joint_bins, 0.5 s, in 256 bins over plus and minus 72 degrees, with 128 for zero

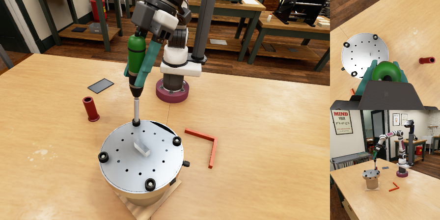R joints -2 4 97 -43 74 32, 404 -67 345, 31 -33 -89, -68 -73 3, 35. Camera 715 33 552, -72 -6 -69, -13 99 5

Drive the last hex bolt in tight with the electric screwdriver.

128 128 130 128 125 130 79
